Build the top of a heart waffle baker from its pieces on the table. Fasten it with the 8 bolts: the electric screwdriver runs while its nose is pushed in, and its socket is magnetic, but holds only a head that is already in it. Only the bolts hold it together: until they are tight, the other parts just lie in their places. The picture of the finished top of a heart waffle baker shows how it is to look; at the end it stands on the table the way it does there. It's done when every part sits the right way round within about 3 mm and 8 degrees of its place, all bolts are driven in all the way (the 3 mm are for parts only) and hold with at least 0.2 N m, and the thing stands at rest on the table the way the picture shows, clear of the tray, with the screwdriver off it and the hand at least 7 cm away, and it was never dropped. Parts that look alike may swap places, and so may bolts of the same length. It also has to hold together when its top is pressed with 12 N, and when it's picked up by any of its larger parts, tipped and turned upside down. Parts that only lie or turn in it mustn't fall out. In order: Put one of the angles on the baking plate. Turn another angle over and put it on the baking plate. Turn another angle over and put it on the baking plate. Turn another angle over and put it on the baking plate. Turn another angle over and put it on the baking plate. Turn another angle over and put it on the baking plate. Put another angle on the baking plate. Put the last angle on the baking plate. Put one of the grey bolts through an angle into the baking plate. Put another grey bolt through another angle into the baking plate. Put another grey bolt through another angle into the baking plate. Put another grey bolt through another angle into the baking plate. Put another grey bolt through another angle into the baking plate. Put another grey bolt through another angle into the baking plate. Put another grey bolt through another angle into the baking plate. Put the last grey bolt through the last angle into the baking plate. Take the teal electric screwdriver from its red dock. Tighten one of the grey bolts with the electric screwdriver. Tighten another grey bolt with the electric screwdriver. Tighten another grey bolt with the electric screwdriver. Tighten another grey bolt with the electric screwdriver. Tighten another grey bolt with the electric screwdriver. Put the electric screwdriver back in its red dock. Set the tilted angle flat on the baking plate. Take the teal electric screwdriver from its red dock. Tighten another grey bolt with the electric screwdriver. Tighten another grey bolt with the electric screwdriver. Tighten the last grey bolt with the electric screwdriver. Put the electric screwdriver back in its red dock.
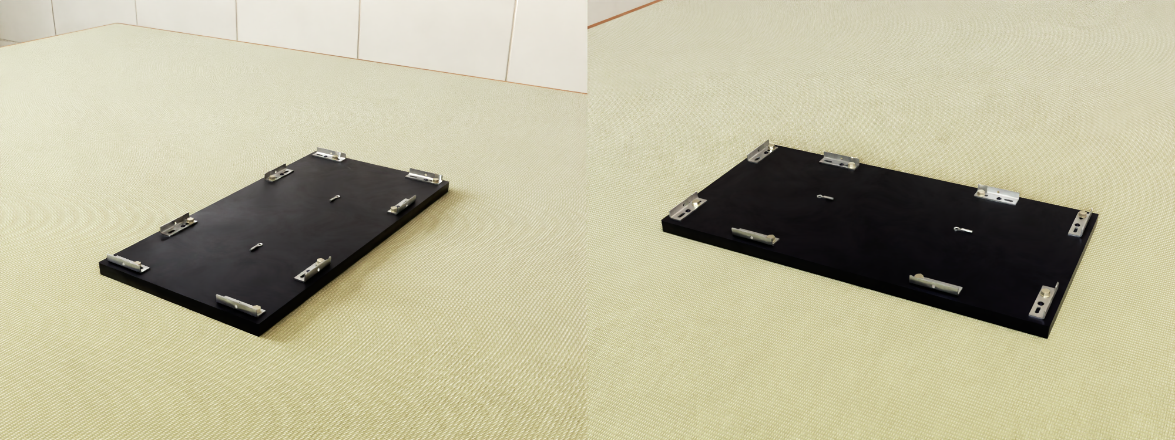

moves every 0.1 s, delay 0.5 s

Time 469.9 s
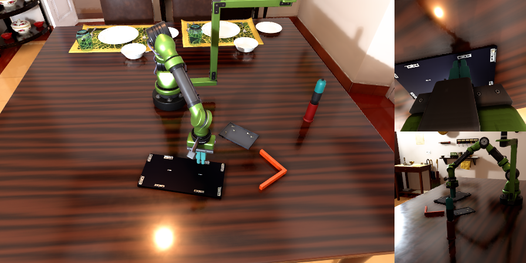C544 R502706424501600507598500482006e467603475

hold
hold
hold
hold
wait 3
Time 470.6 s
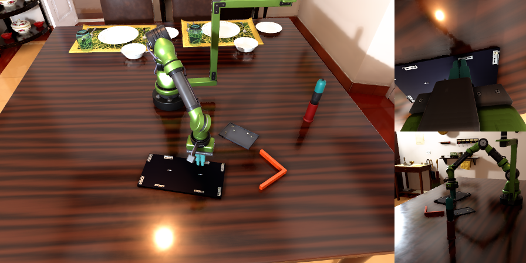C544 R502708424501600508598500482006e467605473

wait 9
R500502500
hold
R500502500
hold
R500502500
R500502500
R500502500
R500503500
hold
